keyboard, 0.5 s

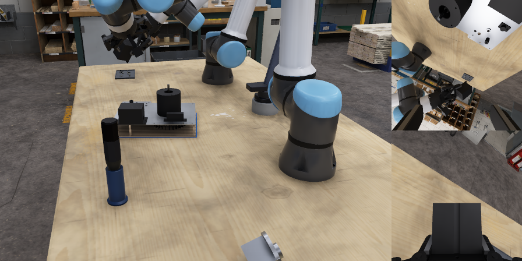R -259 306 1493, -67 74 -2, -51 -44 74, 49. L -196 214 1129, 2 53 85, -88 42 -24, 85. Camera 510, 0 41 91, 100 0 0

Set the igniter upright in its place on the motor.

R> d17 r22 s100 q15 j7 x10 L> a11 f10 w39 i4 q7 l13
